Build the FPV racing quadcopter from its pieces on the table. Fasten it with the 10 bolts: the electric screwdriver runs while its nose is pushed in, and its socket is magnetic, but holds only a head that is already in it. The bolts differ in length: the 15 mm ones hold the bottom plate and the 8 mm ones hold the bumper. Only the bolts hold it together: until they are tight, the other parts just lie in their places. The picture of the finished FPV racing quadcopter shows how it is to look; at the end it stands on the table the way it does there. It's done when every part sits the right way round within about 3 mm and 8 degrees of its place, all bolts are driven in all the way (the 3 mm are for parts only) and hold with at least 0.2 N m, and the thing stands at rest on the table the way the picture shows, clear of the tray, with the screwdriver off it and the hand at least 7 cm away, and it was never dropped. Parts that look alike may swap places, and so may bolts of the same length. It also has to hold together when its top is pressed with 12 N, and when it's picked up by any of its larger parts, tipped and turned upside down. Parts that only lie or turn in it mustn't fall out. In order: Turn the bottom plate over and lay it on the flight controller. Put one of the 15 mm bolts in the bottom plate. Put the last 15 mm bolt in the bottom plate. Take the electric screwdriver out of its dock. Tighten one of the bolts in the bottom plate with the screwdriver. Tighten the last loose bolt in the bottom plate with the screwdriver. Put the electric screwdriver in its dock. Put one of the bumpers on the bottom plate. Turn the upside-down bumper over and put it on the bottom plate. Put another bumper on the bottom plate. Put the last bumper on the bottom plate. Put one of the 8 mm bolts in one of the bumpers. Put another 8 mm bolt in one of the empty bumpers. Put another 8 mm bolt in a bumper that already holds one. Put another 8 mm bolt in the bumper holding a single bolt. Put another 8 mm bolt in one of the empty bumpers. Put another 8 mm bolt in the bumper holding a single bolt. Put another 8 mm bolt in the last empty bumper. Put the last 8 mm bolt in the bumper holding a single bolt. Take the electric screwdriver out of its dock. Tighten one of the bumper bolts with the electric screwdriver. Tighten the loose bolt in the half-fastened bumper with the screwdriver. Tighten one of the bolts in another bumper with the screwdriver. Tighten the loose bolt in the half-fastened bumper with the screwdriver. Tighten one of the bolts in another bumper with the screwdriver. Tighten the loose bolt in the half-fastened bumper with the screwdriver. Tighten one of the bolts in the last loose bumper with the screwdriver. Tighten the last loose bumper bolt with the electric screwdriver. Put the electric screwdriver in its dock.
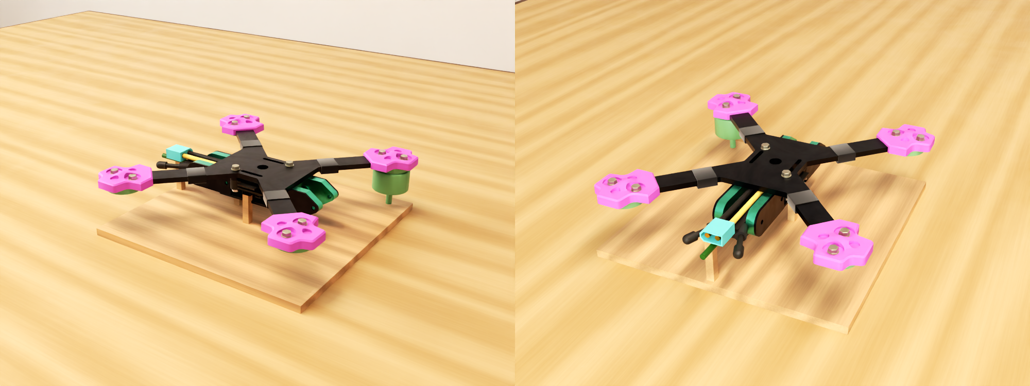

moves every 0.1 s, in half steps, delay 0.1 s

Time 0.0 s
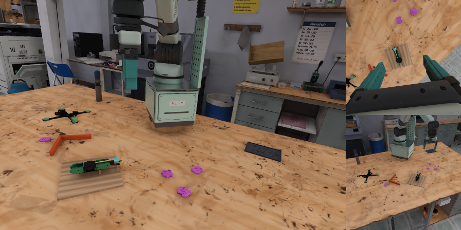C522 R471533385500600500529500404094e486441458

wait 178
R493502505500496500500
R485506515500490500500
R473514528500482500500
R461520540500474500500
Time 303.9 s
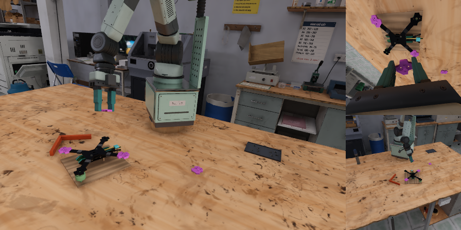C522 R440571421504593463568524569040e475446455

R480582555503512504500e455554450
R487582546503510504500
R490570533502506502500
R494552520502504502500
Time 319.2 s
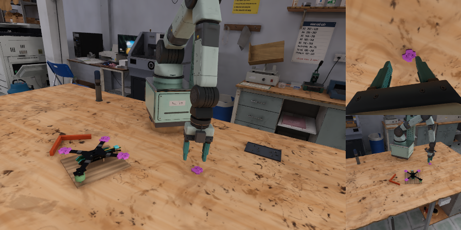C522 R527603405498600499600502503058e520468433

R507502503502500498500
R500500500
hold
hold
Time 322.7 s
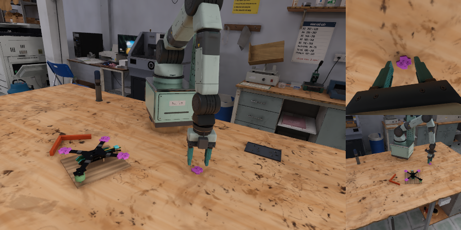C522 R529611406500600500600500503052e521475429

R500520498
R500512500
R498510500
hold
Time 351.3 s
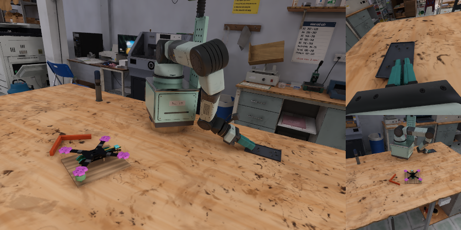C522 R596609444589539476473500404009e529515420

R500508500
R500506500
R500504500
R500504500
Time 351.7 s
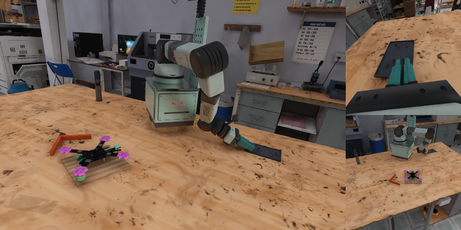C522 R596610443588539475473500404009e529517420

R500506500
hold
R500500500
hold
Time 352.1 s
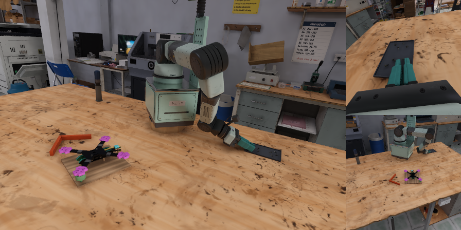C522 R596611443589539475473500404009e529517420

hold
hold
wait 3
R498500500500500500491
hold
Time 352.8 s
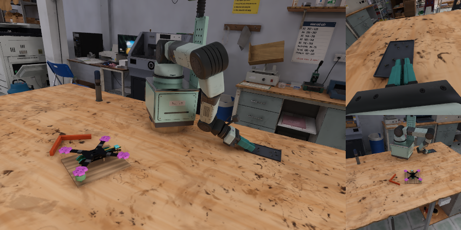C522 R596611443588539475473500404008e529517420

hold
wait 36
R500496500
R500492498
R495486495500502502500
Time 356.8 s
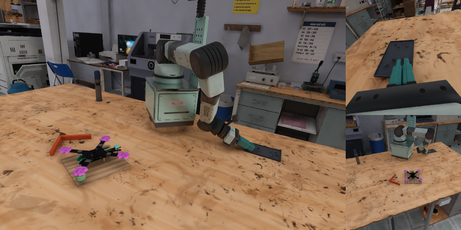C522 R596610443588539475473500404006e529517420

R487482488503504504500
R473476477505508505500
R456472466507512507500
R434472456512516510500
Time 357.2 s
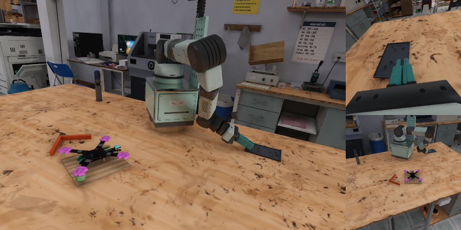C522 R590605439586543472468502405006e524509418

R419474451515520513500
R410476449515520515500
R403480446515522515500
R404484448515522513500
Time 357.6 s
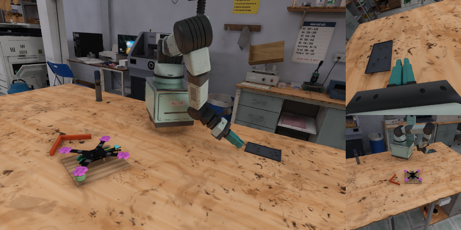C522 R572600428576554465454508412006e510495418

R400484449515524515500
R401486453515522515500
R400486457515522515500
R401490463515522515500
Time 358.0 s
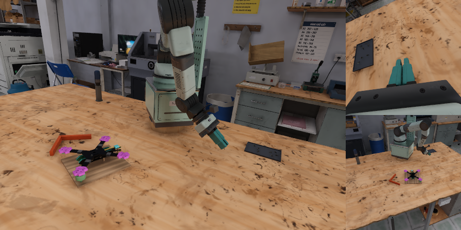C522 R554598420566565461441511420006e499485420

R397490466515522515500
R396492468515522515500
R394490470515522513500
R392490469515522515500
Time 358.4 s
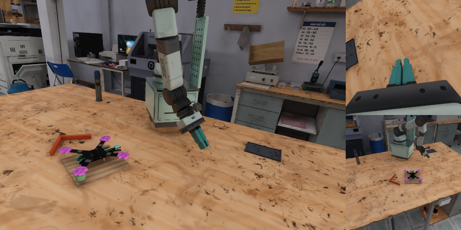C522 R530595412550576459427513433006e485471428

R390492471515522515500
R395494476515522515500
R396496478515522515500
R392496481515524515500
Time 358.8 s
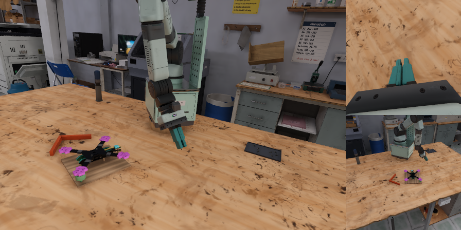C522 R507594407535585461416511447006e476463436

R395496486515522515500
R392498491515522515500
R391500493515522515500
R392504499515522515500
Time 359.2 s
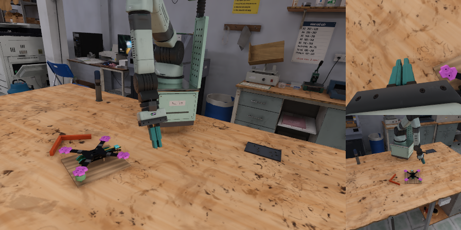C522 R485594404520592466407506463006e468460442

R398504500515522513500
R410504500515520511500
R423504501513516512500
R447504500508510509500
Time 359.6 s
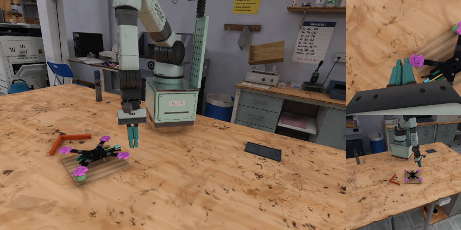C522 R468595404509596473403502475006e462460445

R467504500505508505500
hold
R498502500
hold
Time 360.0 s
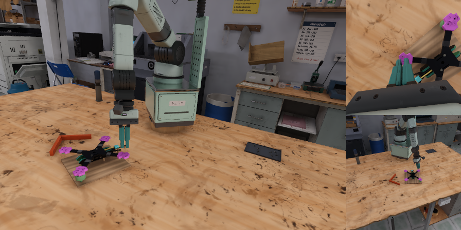C522 R462595405505597476402500480006e460460445

R500500500
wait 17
R502502498
R501502496
R501504494
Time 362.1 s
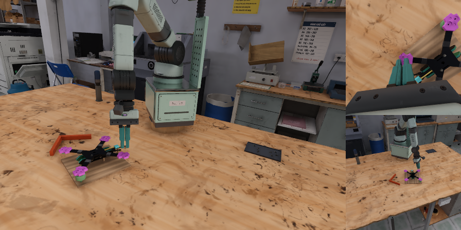C522 R462595404505597476402500480006e460461445

R500506492
R502506489
R502506489
R502506489
